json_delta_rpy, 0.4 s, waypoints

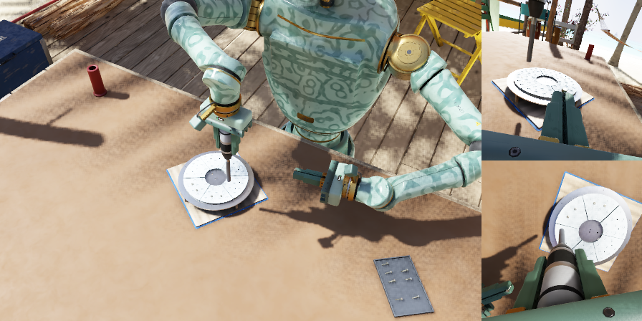R 566 -47 237, 0 1 -100, 1 -100 -1, 33. L 466 108 121, 15 -99 -7, -99 -15 0, 2. Base. Camera 1157 340 976, -57 -34 -75, -51 86 0

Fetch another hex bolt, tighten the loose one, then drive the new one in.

{"right": {"position": {"x": -46.5, "y": 64.1, "z": 37.6}, "rotation": {"roll": 0.0, "pitch": 0.1, "yaw": 0.0}, "grip": 0.21}, "left": {"position": {"x": -0.1, "y": -1.1, "z": -0.5}, "grip": 0.03}}
